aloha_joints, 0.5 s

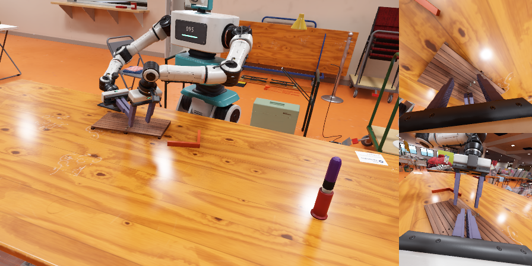R joints 47 36 -69 78 -42 40 -91, 523 6 57, 16 94 -28, 99 -17 0, 6. L joints 69 27 -73 73 -91 80 122, 535 78 50, -6 -37 -93, 99 -17 0, 71. Torso joints 321. Base. Camera 1262 975 570, -71 -55 -44, -64 77 7
[1.207, 0.468, -1.268, 1.273, -1.596, 1.392, 2.125, 0.55, 0.814, 0.627, -1.203, 1.359, -0.737, 0.691, -1.587, 0.05, 0.321, 0.000, 0.000, 0.000]

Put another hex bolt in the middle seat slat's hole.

[1.207, 0.468, -1.268, 1.273, -1.596, 1.392, 2.125, 0.55, 0.798, 0.603, -1.199, 1.327, -0.739, 0.693, -1.612, 0.00, 0.321, 0.000, 0.000, 0.000]
